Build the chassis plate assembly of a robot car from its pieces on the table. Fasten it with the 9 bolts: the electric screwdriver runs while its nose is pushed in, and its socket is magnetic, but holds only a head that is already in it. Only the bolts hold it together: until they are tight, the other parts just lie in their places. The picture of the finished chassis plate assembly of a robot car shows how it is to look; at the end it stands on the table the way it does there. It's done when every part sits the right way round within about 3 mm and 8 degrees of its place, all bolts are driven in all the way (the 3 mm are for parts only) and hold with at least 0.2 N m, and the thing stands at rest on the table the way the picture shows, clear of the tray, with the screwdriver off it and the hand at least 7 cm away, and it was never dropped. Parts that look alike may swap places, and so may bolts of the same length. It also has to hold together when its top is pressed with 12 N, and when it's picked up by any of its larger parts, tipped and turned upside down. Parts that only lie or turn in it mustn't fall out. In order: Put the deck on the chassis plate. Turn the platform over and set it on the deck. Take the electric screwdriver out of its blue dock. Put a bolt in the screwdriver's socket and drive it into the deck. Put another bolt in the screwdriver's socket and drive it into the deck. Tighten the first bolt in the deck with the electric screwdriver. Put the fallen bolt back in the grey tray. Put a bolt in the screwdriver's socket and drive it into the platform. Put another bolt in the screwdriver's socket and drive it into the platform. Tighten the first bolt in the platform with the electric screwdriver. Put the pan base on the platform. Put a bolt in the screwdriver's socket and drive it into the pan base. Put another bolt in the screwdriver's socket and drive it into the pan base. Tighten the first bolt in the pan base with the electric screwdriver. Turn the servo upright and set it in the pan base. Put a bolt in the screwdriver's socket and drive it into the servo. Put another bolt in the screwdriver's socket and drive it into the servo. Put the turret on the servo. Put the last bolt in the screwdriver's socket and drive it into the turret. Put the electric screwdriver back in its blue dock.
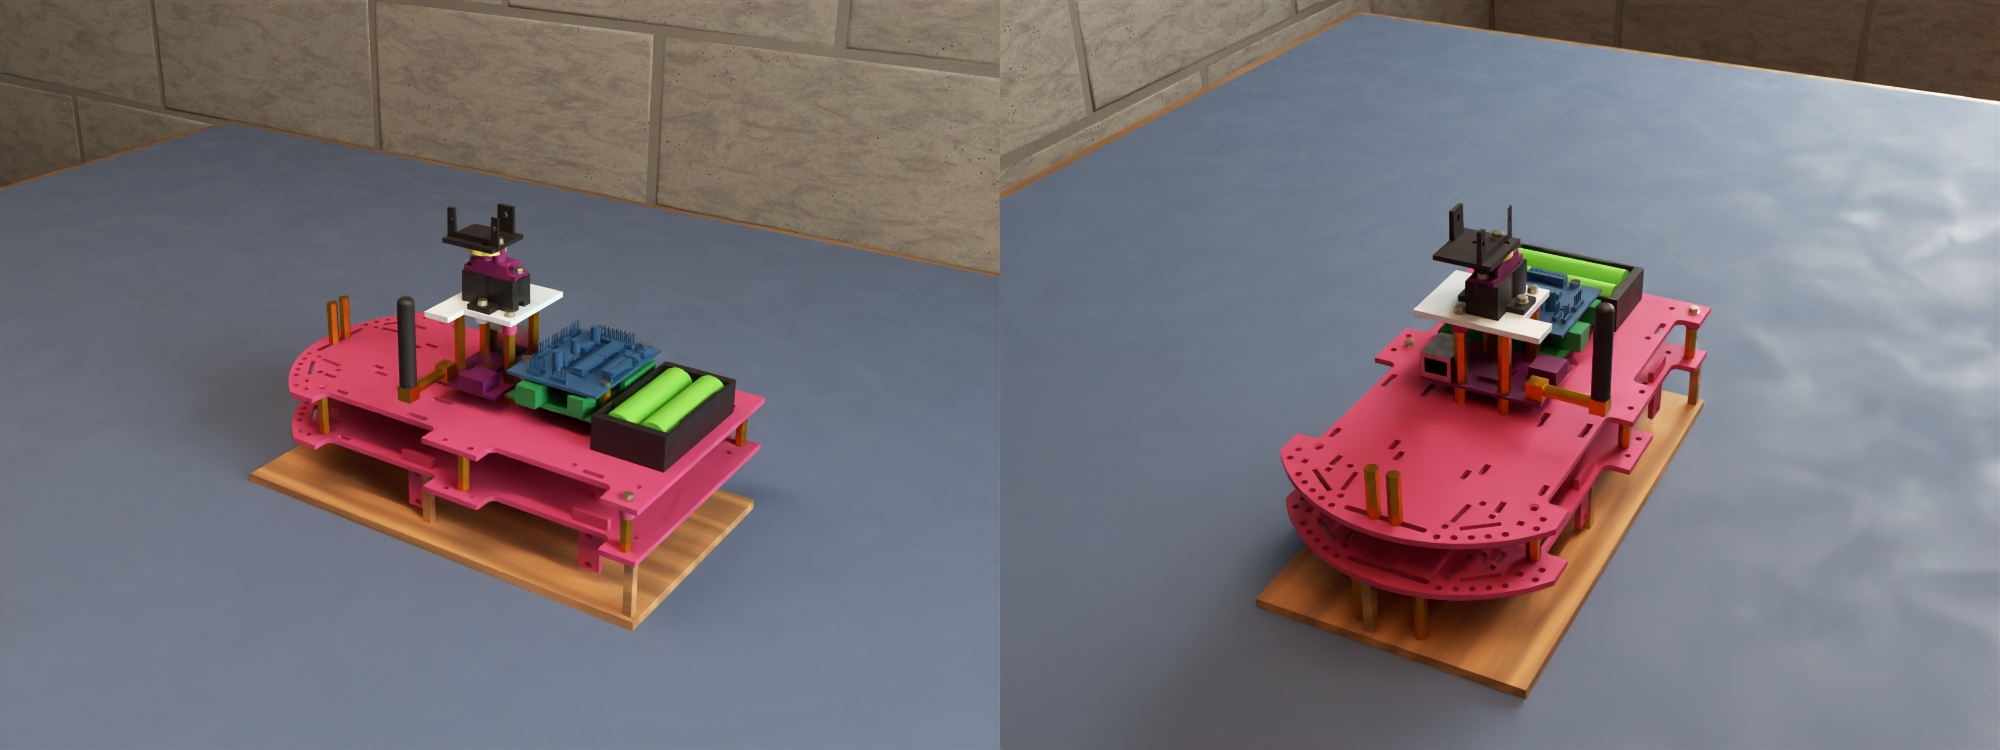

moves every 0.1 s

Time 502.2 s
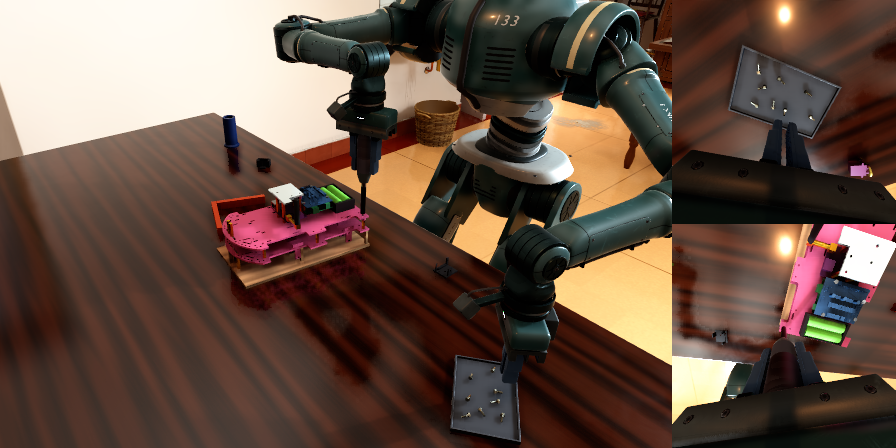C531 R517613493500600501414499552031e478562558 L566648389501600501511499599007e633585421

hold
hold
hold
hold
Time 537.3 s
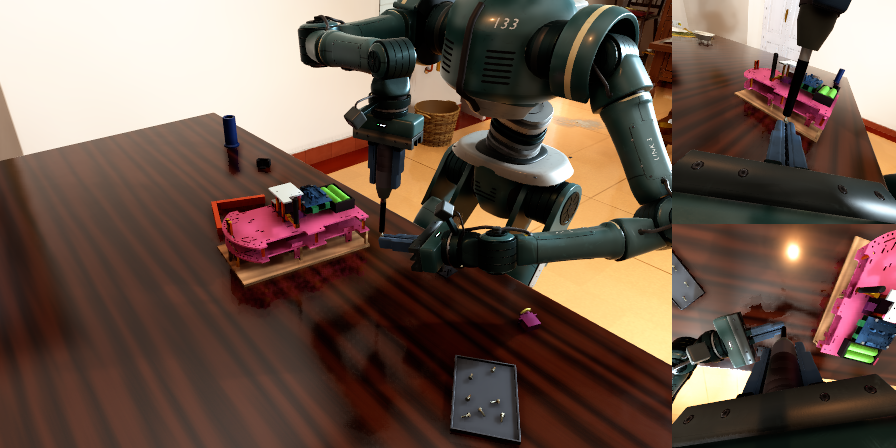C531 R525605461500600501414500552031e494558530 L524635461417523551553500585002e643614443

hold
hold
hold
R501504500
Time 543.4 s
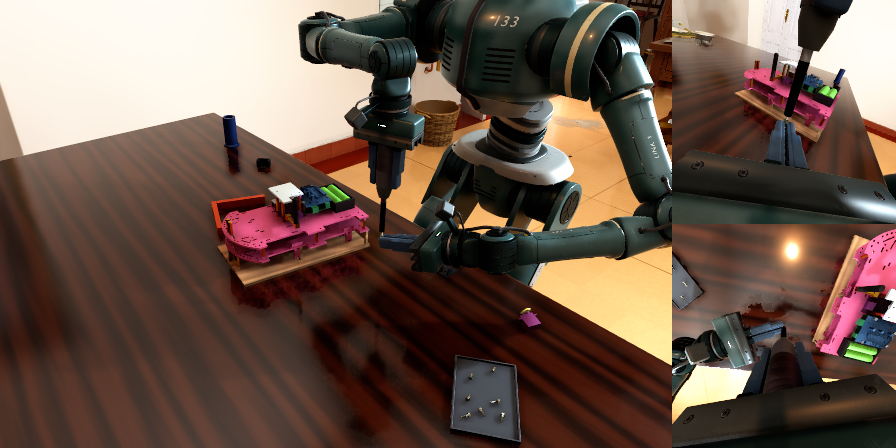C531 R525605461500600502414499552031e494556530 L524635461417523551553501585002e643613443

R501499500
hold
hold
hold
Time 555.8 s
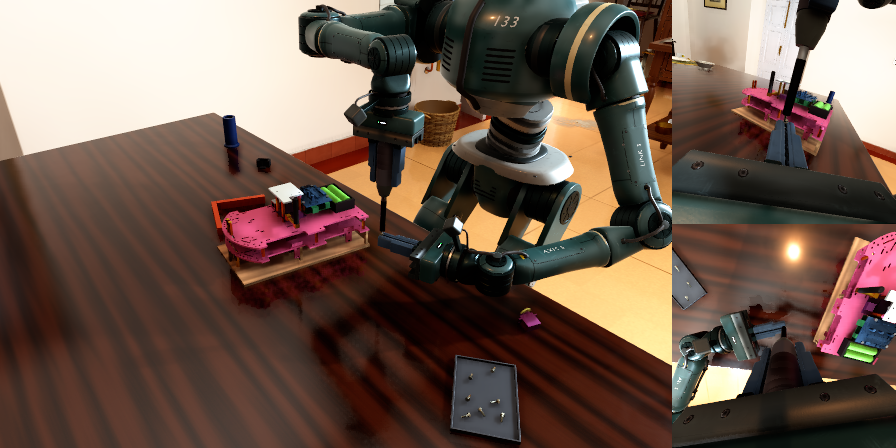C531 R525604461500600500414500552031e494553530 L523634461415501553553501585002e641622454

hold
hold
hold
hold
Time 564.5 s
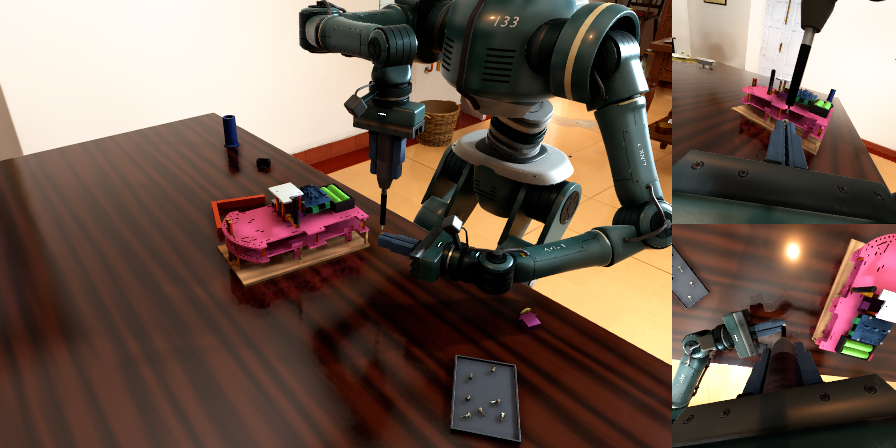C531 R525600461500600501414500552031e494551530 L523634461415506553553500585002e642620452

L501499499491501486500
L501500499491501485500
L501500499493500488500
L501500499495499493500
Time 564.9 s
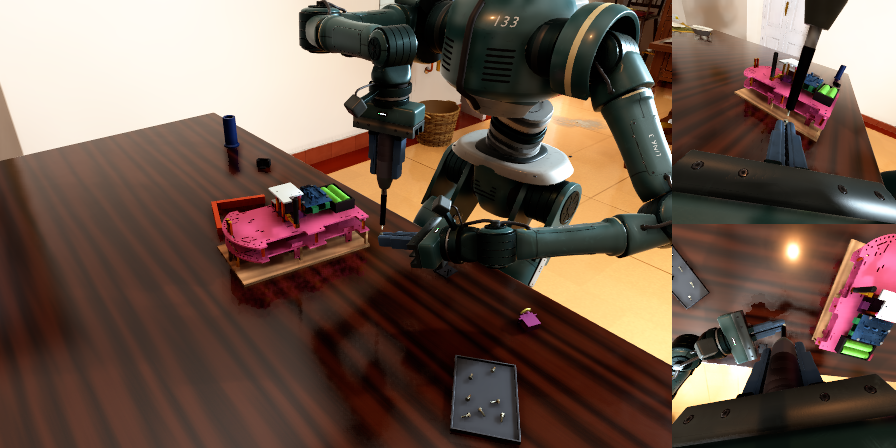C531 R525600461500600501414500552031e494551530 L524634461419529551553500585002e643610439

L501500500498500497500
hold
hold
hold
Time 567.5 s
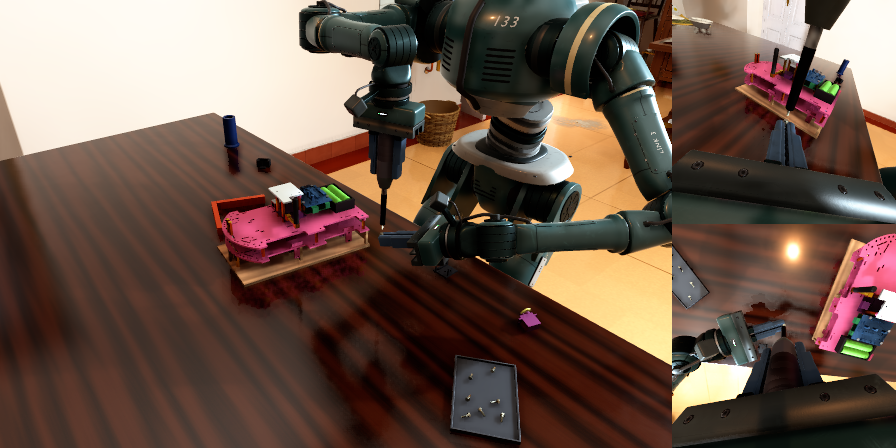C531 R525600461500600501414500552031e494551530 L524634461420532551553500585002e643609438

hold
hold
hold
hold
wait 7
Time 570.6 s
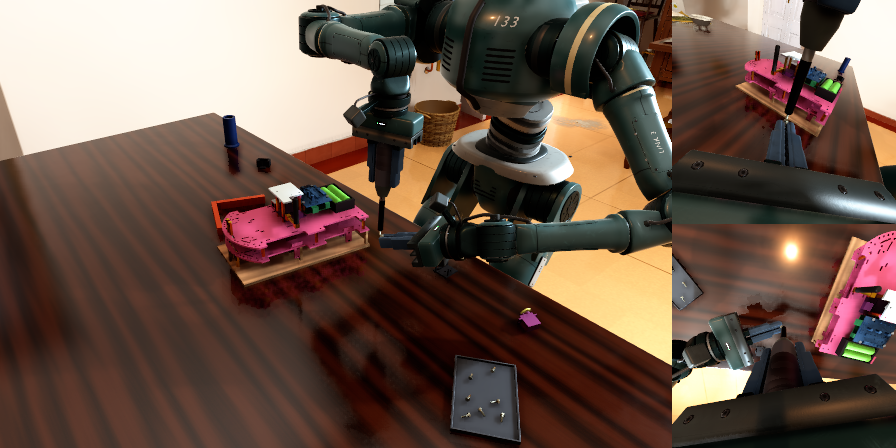C531 R524605461499600502414498552031e494553530 L524634460420533550553501585002e643608437

hold
R502502499
R501503500
R501503500
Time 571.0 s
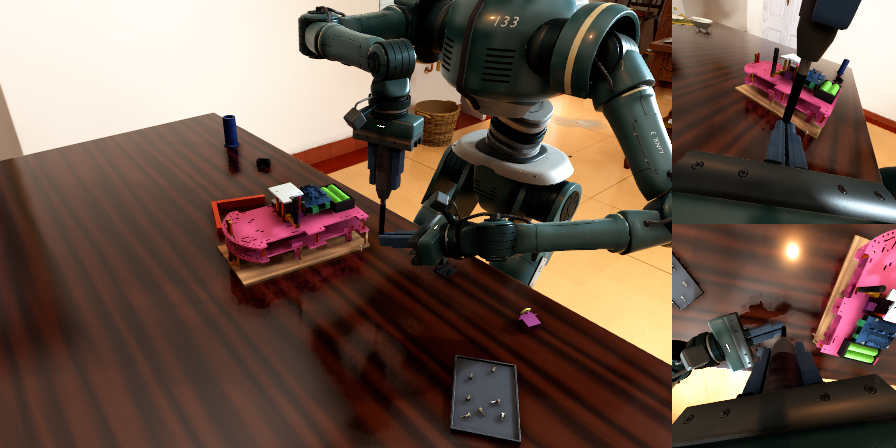C531 R525605461500600501414500552031e494554530 L524634461420532550553500585002e643609438

R501503500 L500499500500500500500
R501504500
hold
R501503500
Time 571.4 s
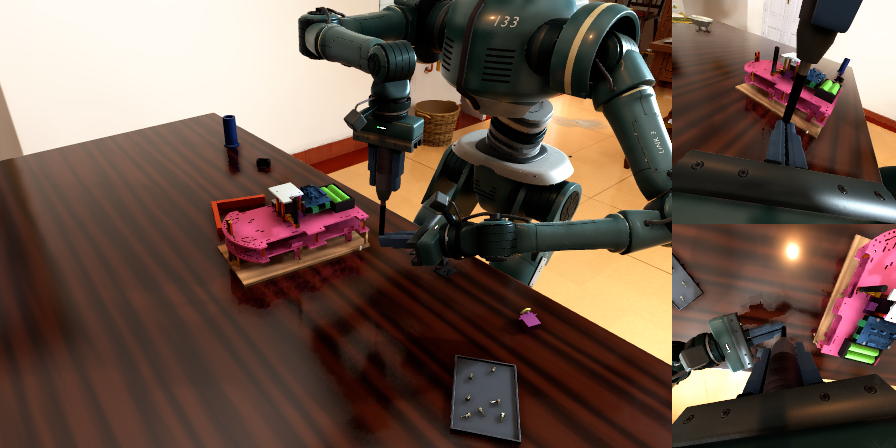C531 R525606461500600501414499552031e494554530 L524634461420533550553500585002e643608437

R501503499 L500498500
R501504499
hold
R501503500
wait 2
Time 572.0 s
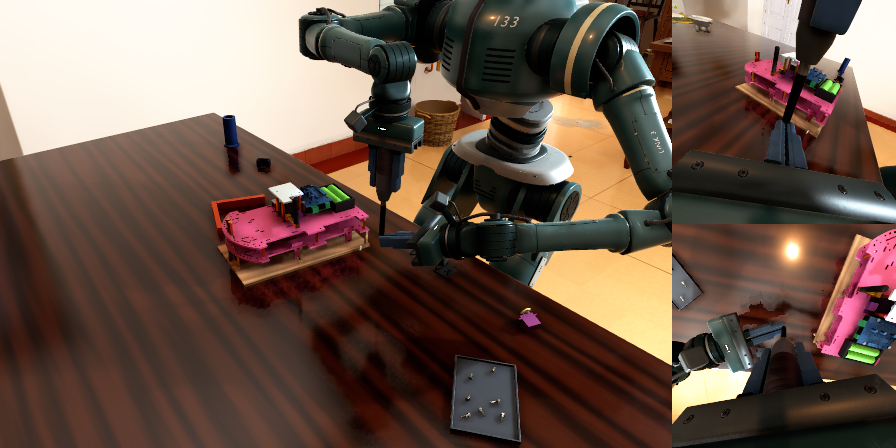C531 R525606461500600501414499552031e494554530 L524634461420533550553500585002e643608437

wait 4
R501501500
R501498500
R501498500
hold
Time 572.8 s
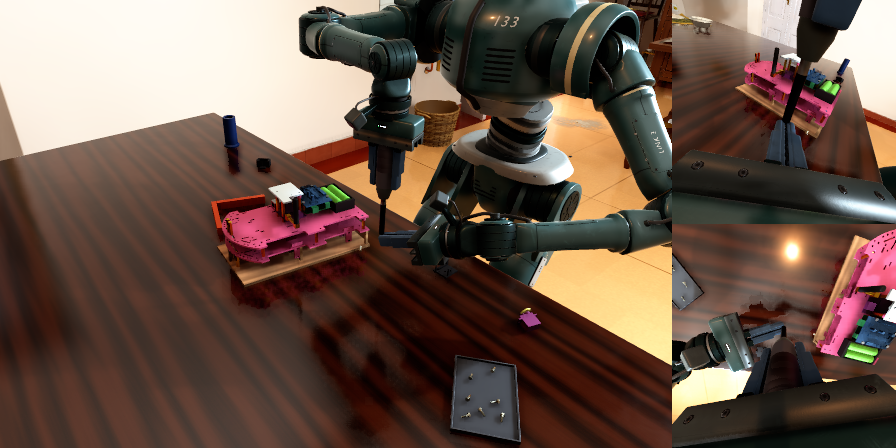C531 R525605461500600501414499552031e494554530 L524634461420532550553500585002e643608437

hold
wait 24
R500502500
R500503500
R500504500
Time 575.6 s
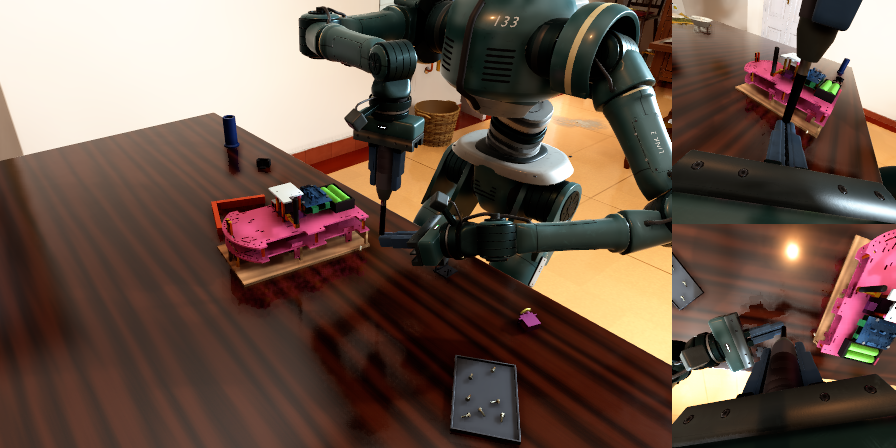C531 R525606461500600501414499552031e494554530 L524634461420533550553500585002e643608438

hold
R501503500
R501503500
R501504500
hold
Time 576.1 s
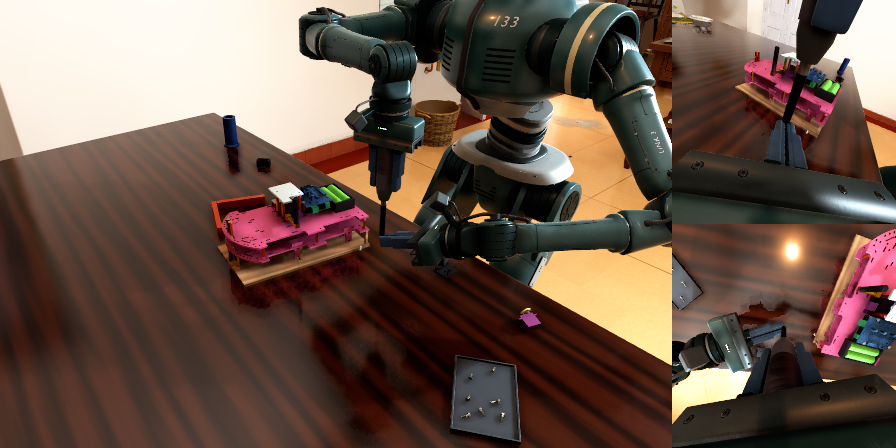C531 R525606461500600501414499552031e494554530 L524634461420533550553500585002e643608437

R500504500
hold
hold
hold
R501504500
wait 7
R500502500
R500499500
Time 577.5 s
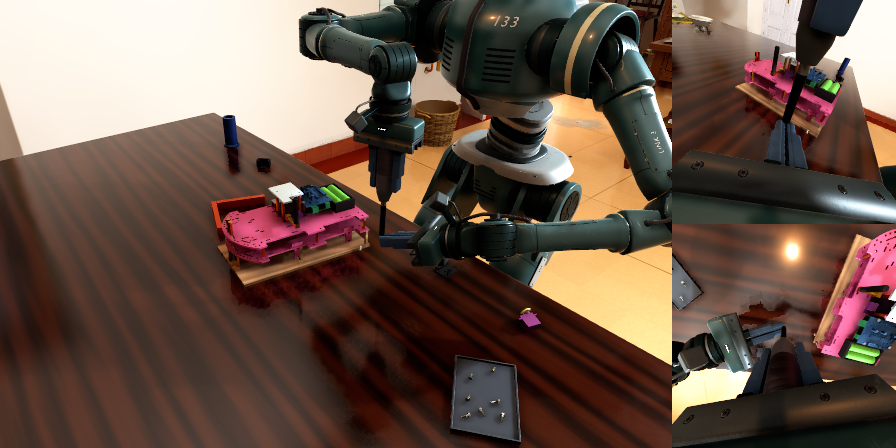C531 R525606461500600501414499552031e494554530 L524634461420533550553500585002e643608437

R500498500
hold
hold
hold
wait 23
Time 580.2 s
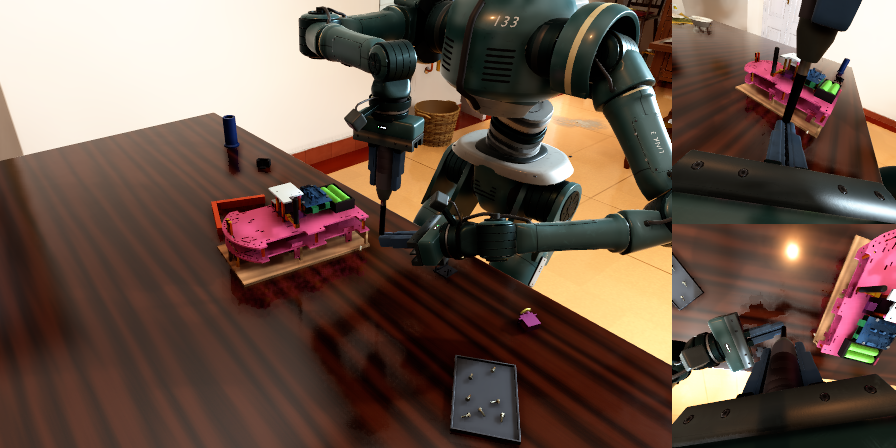C531 R525606461500600501414499552031e494554530 L524634461420533550553500585002e643608437

R500499500
R500495500
R500491500
R501489500
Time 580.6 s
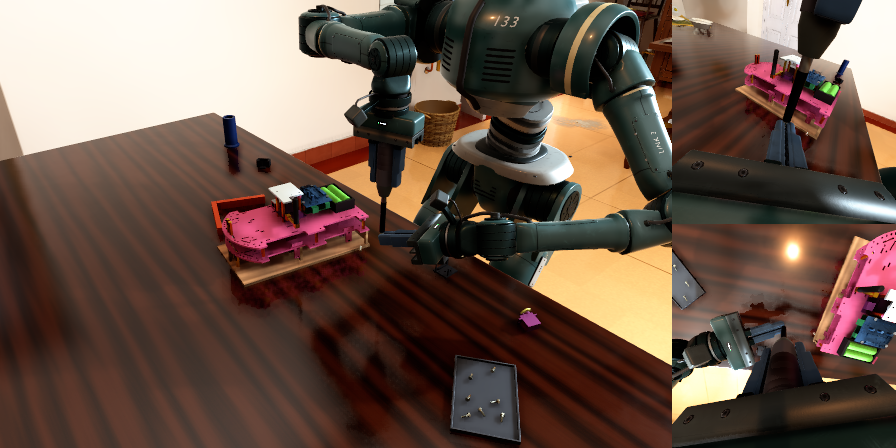C531 R525603461500600501414500552031e494553530 L524633461420532550553501585002e643609438

R500490500
hold
hold
R500499500
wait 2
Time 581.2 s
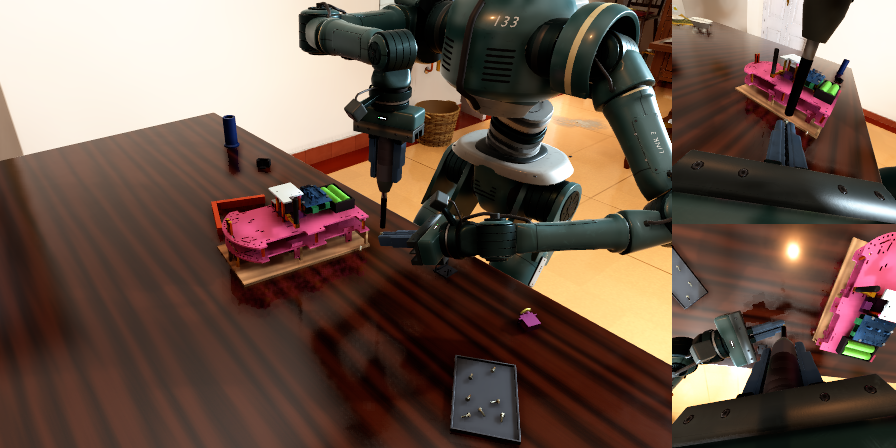C531 R525602461500600501414500552031e494552530 L524633461420532550553500585002e643609438

hold
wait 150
L502500499
L509498495
L517497488499500498500
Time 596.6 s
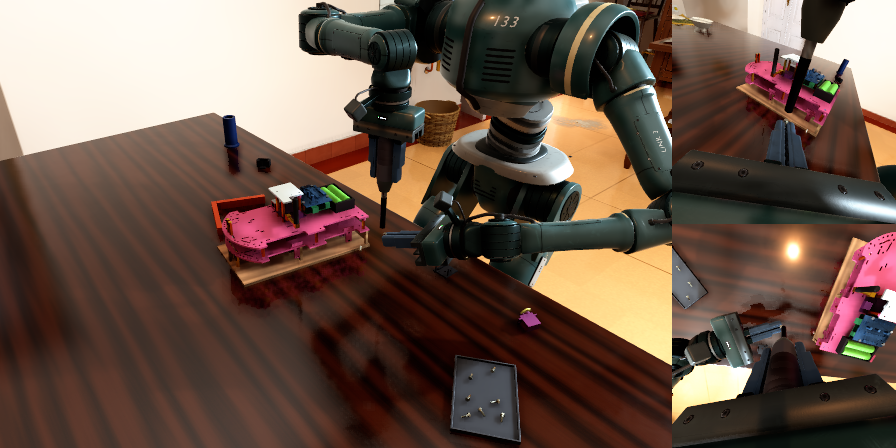C531 R525602461500600501414500552031e494552530 L527633459420533550553500585002e644608437

L523502475498499491500
L526508465496498483500
L527513456494496476500
L527516452492495472500
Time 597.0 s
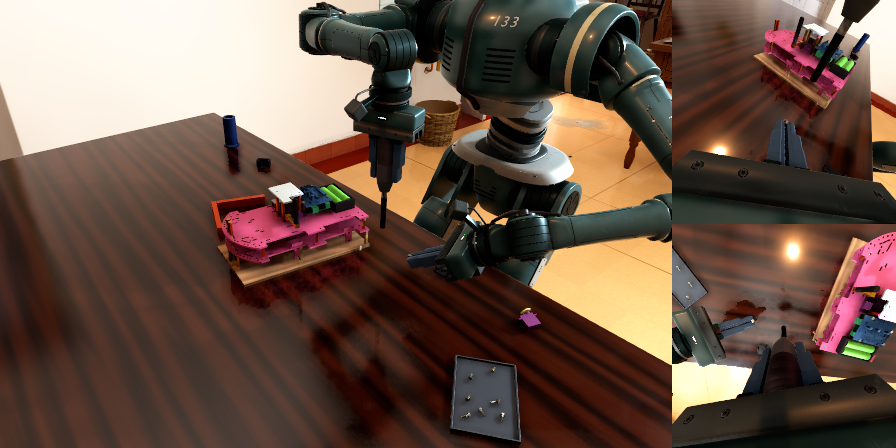C531 R525602461500600501414500552031e494552530 L538637443430557544548492587002e650596430

L527516449491494472500
L528516449491493472500
L529515449490492472500
L529514449489492472500
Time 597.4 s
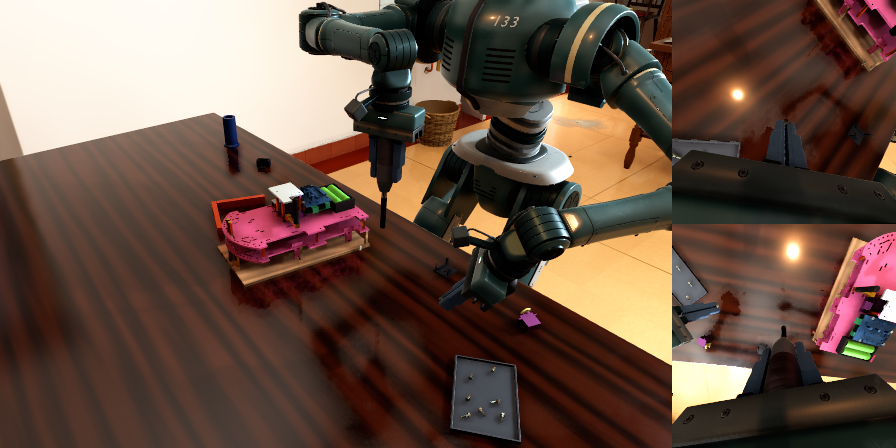C531 R525602461500600501414500552031e494552530 L550643421456586528534487593002e647587425

L529513449489491473500
L528512450488491474500
L526511454488492476500
L524510459489493479500
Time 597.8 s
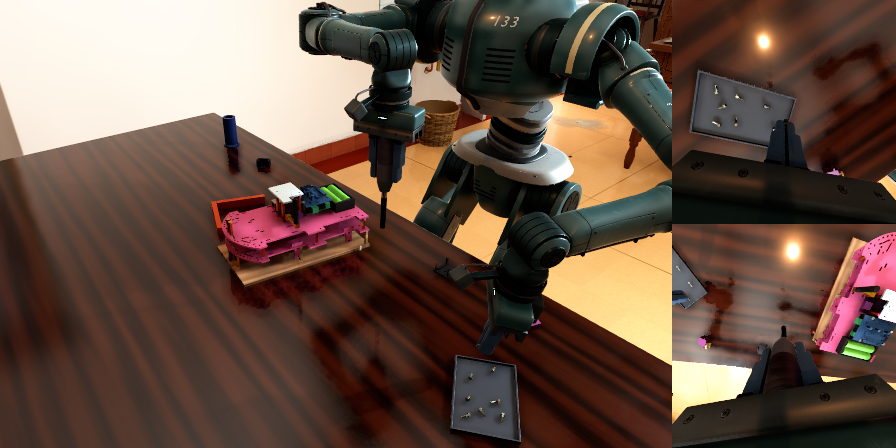C531 R525602461500600501414500552031e494552530 L562648400489599509518493598002e640585421

L518512469491494485500
L512515480494496490500
L505515490497499495500
L501514497499500498500
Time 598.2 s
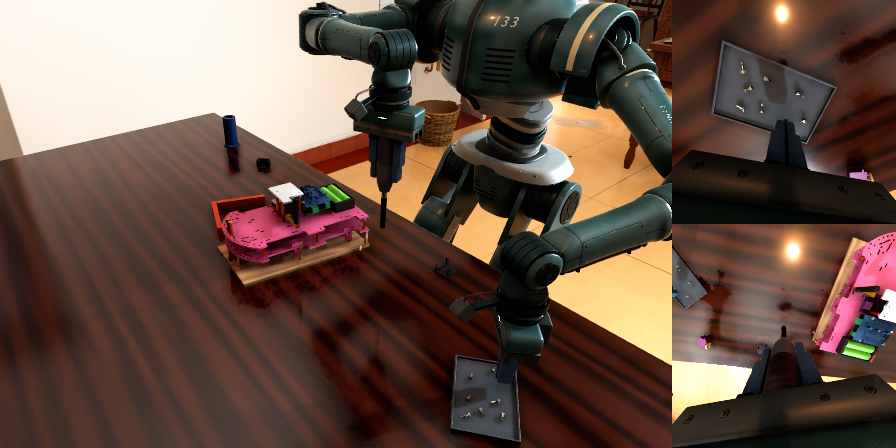C531 R525602461500600501414500552031e494552530 L566653392502600501512499599002e634586421

L500509500
hold
hold
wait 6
L500501500
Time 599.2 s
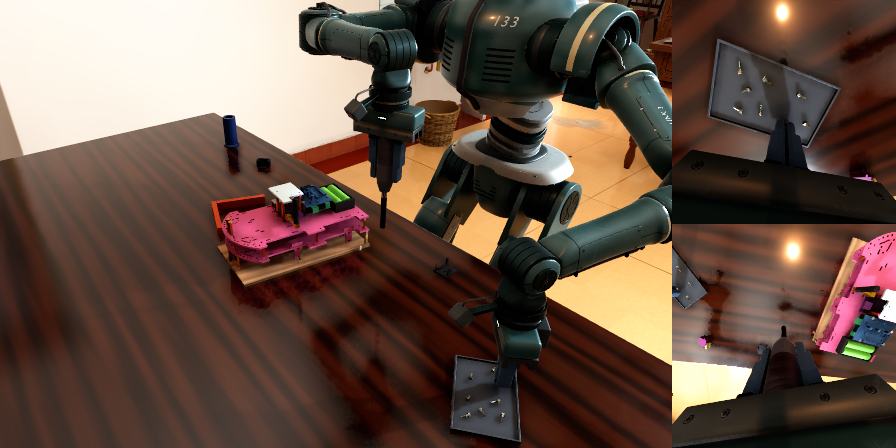C531 R525602461500600501414500552031e494552530 L566655393502600501512499599002e634587421

L500503500
L500504500
L500503500
L500502500
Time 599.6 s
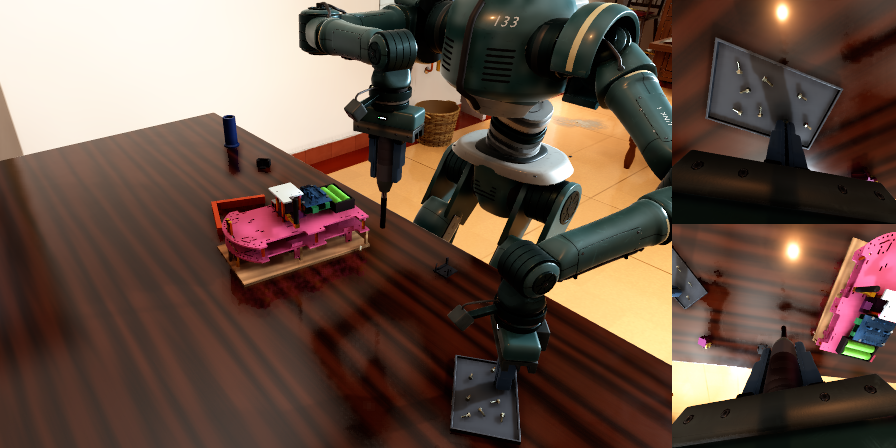C531 R525602461500600501414500552031e494552530 L566656392502600501512499599002e633587421

L500502500
hold
hold
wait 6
L500500500500500500514
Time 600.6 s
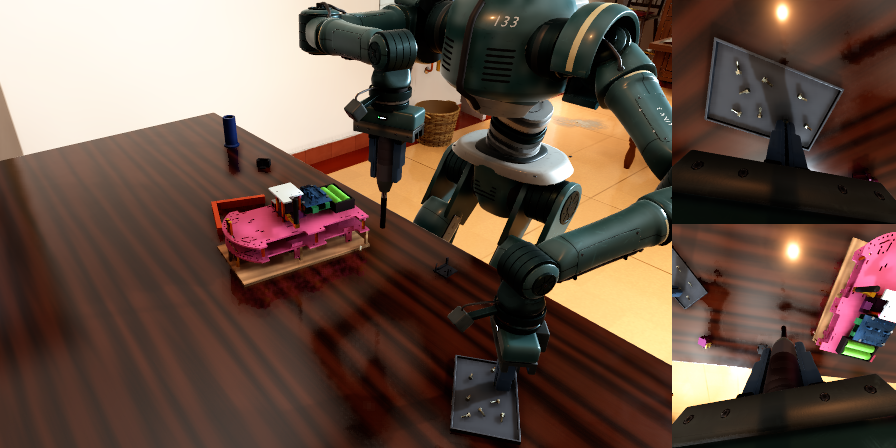C531 R525602461500600501414500552031e494552530 L566657392502600501512499599002e633588421

L500500500500500500508
hold
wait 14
L500496500
L500490500
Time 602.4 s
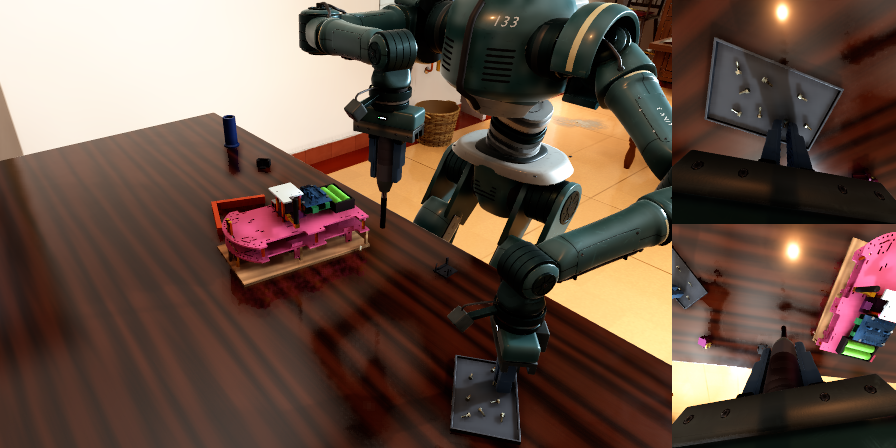C531 R525602461500600501414500552031e494552530 L566656393502600501512499599009e633587421

L500485500
L500483501
L500485500
L500489500
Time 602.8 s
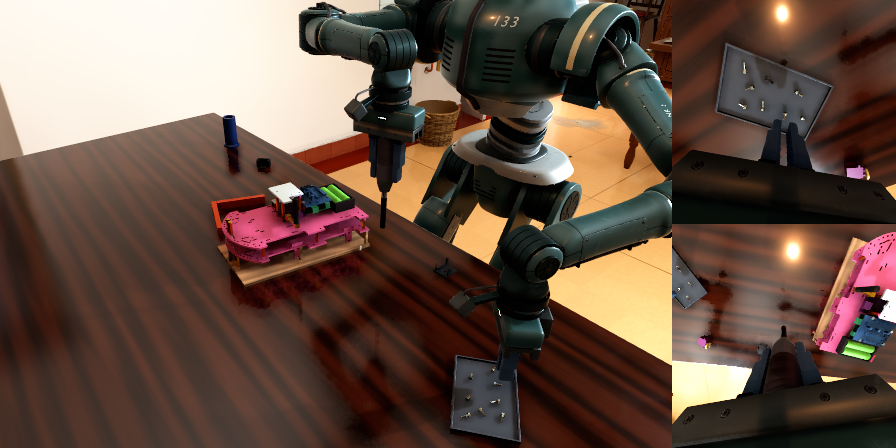C531 R525602461500600501414500552031e494552530 L566650393502600501512499599009e635585421

L500494500
L500497500
hold
hold
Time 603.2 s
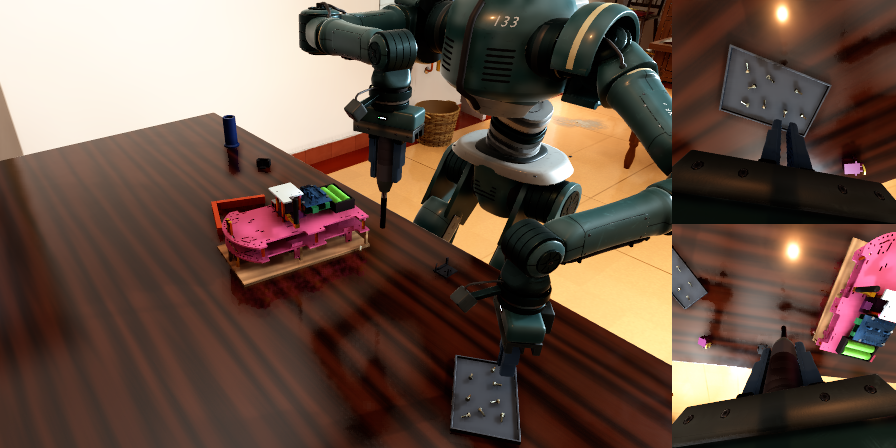C531 R525602461500600501414500552031e494552530 L566648393502600501512499599009e635584420

hold
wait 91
L501505500
L502512500
L502517500
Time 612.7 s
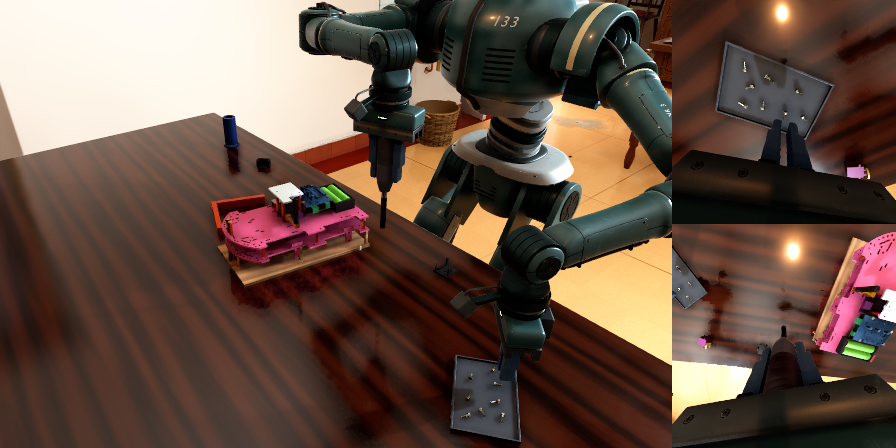C531 R525602461500600501414500552031e494552530 L567651393502600501512499599009e635585421

L501517500
L501514500
L500509500
L500505500
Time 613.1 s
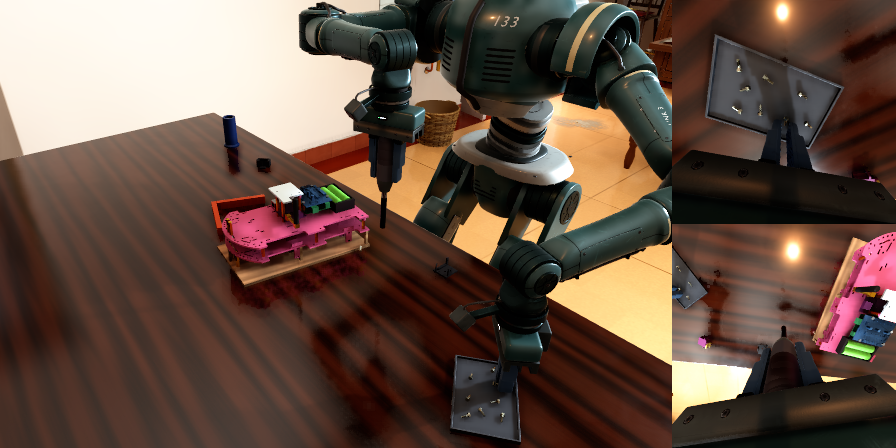C531 R525602461500600501414500552031e494552530 L567657393502600501512499599009e634587421

hold
hold
L500500500500500500491
hold
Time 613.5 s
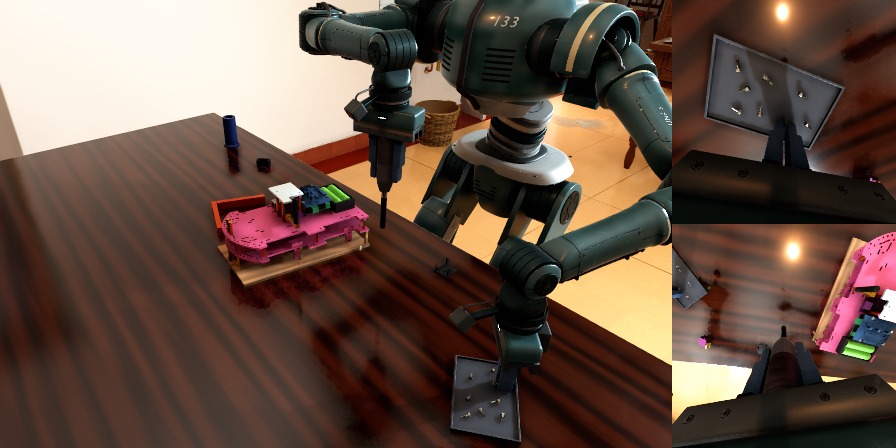C531 R525602461500600501414500552031e494552530 L567657392502600501512499599002e634587421

hold
hold
hold
hold
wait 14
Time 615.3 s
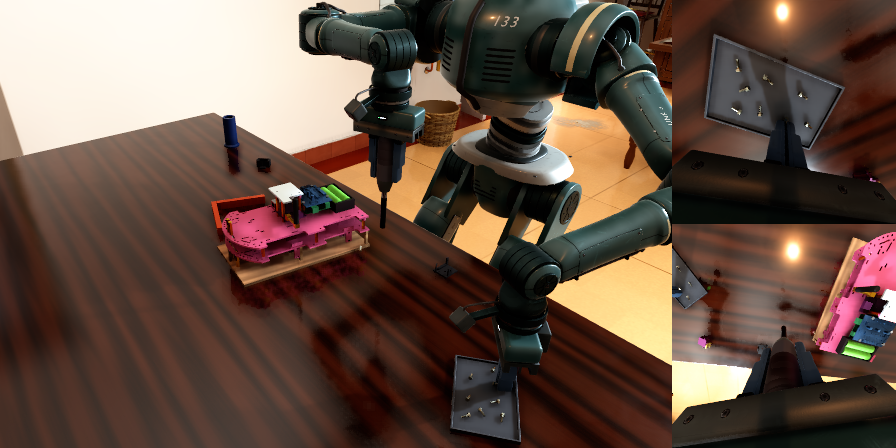C531 R525602461500600501414500552031e494552530 L567657392502600501512499599002e634587421

L500493500
L499483501500500501500
L495474509502502505500
L489471520506504510500
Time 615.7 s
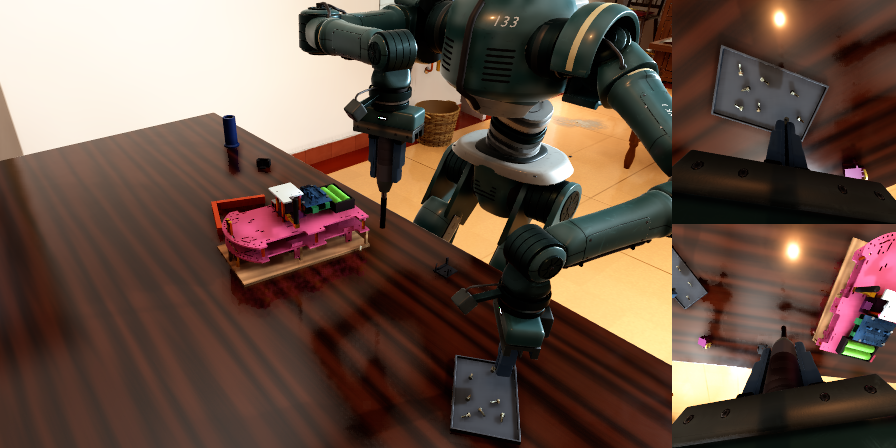C531 R525602461500600501414500552031e494552530 L565649395497600503514497599002e636585421

L481478534510506517500
L474488544512508523500
L471494549513509526500
L471494549513509527500
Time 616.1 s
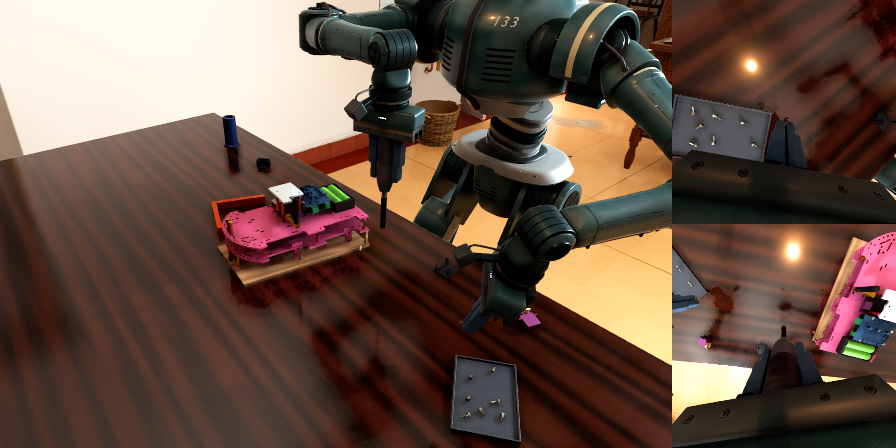C531 R525602461500600501414500552031e494552530 L554644414466591522529488595002e644585423

L471493550512508528500
L471492550512508529500
L471492550511507530500
L472491548510506530500
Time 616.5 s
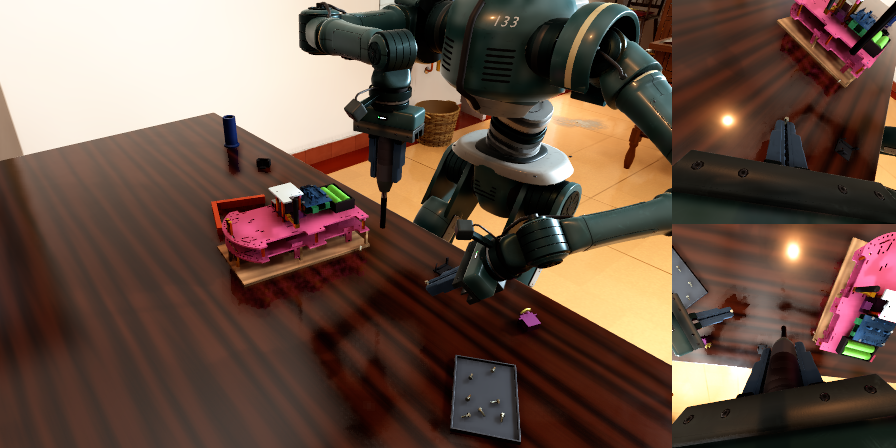C531 R525602461500600501414500552031e494552530 L542640435436565541545488589002e650590427

L473490547509505529500
L475490544508504528500
L478492538507503524500
L482494531505502519500
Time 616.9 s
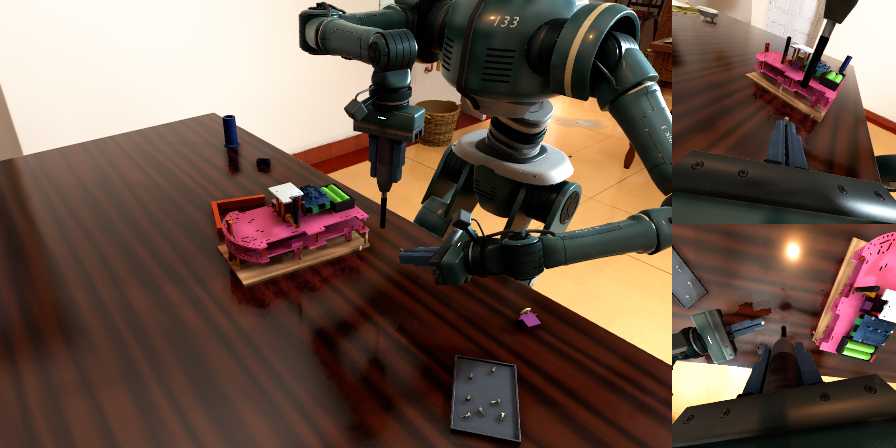C531 R525602461500600501414500552031e494552530 L532637453420531550552497585002e649605437

L482494525503501513500
L482494519501501507500
L484494513500500503500
L488496509500500501500
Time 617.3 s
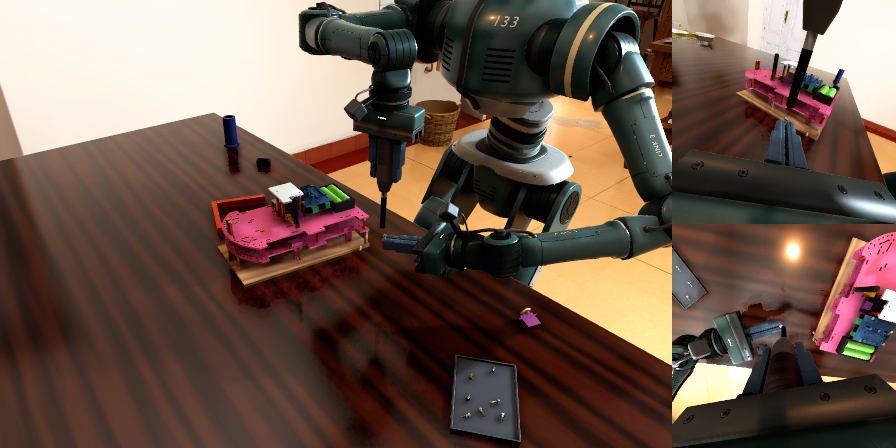C531 R525602461500600501414500552031e494552530 L525634460417522551553501585002e644612442

L493497506
hold
hold
hold
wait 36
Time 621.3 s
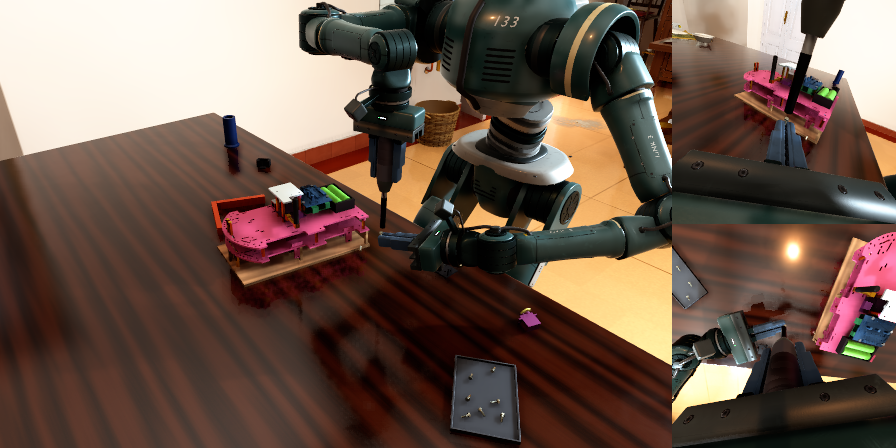C531 R525602461500600501414500552031e494552530 L524634461417522552553501585002e643612442

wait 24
R499501500
R499505501
R498508502
R499508501
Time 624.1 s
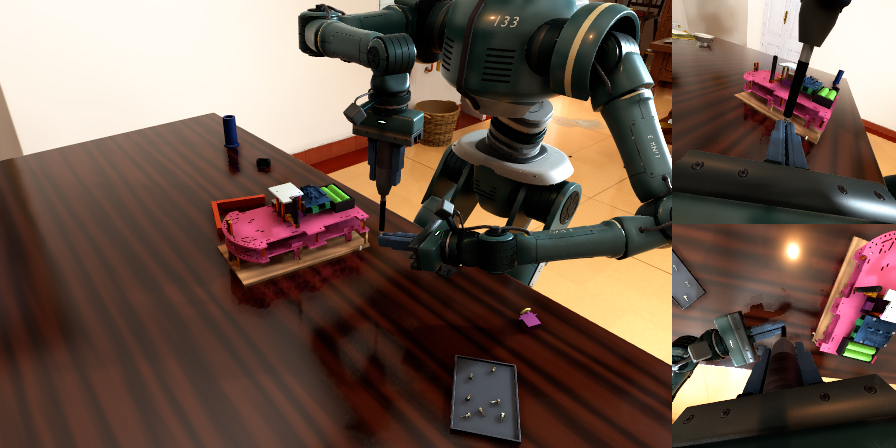C531 R524604461500600501414500552031e494553531 L524634461417522552553501585002e643612442

R500507500
R501506500
R500506500
R500504500
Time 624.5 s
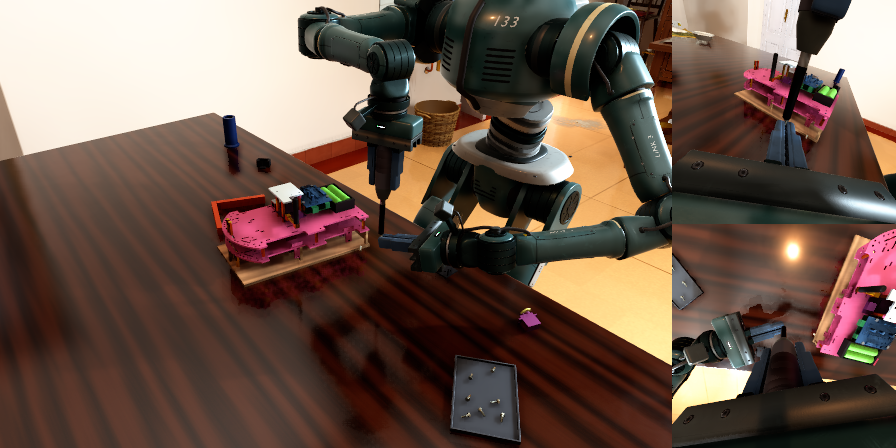C531 R524606461500600501414500552031e493554531 L524635461418523552553501585002e643612442

hold
R500504500
hold
R500504500
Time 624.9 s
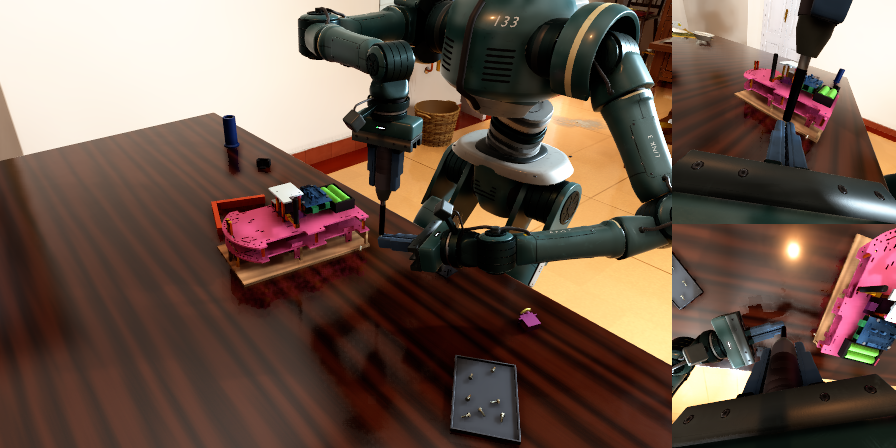C531 R524606461501600501414500552031e493554531 L524634461417523551553501585001e643612441

R500504500
hold
R500504500
R500504500
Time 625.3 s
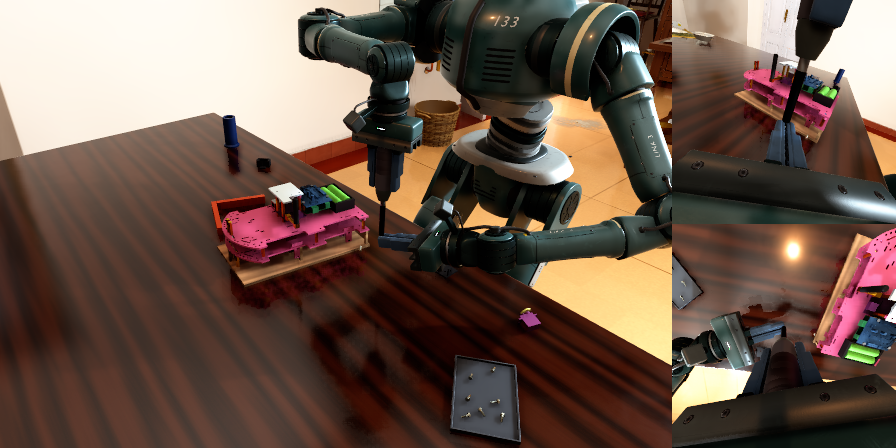C531 R524606461501600501414500551031e493554531 L524634461417523552553501585002e643612441

R500504500
R501504500 L500498500
R501504500
hold
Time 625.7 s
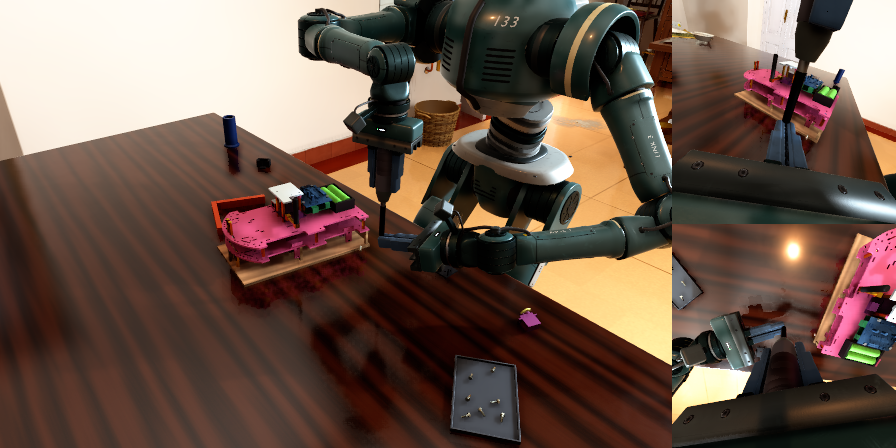C531 R525607461500600501414500552031e494555531 L524634461418523552553501585002e643612442

hold
hold
hold
Re500498501
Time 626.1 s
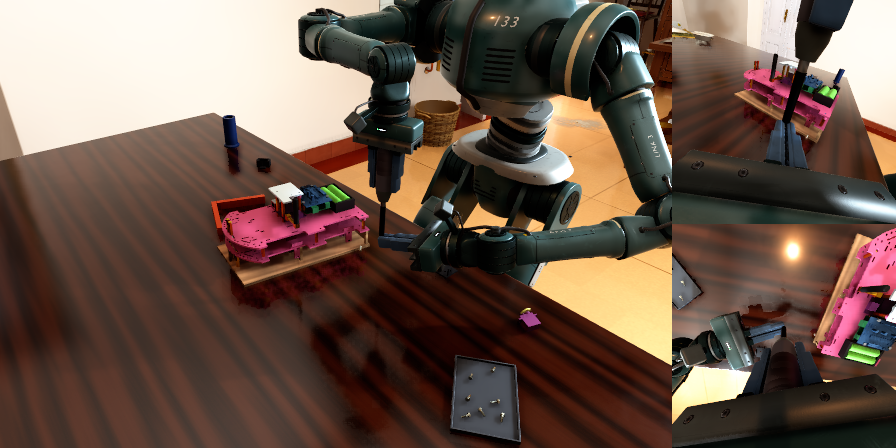C531 R525607461500600501414499551031e494555530 L524634461418523552553501585002e643612441

Le500502502
Re499501500
hold
R500504500
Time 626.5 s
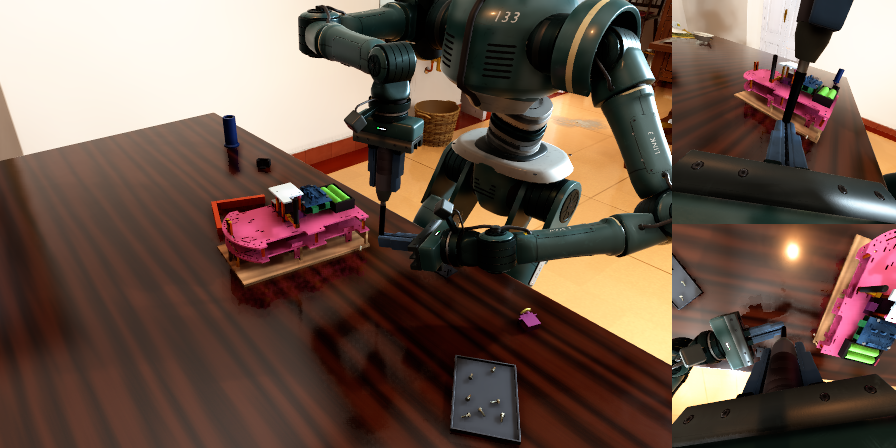C531 R525606461500600501414499551031e494553530 L524634461418523552553501584002e643611443

R500500500
hold
R501500500
hold
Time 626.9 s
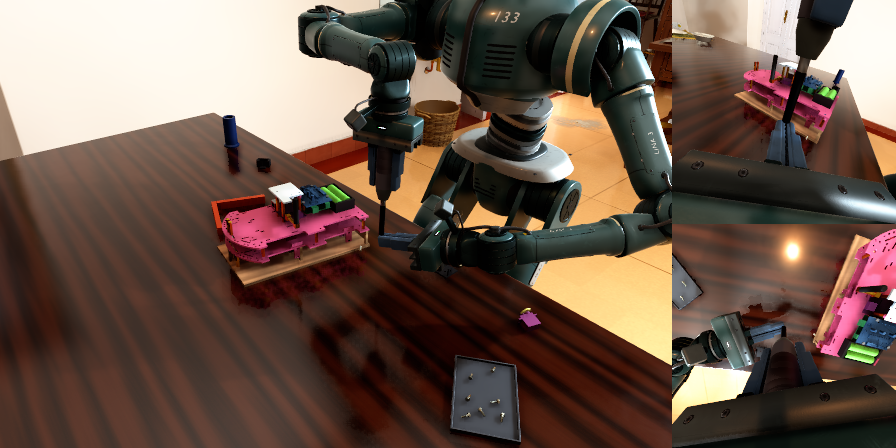C531 R525606461500600501414499552031e494553530 L524634461417523552553501585001e643612443

hold
hold
hold
hold
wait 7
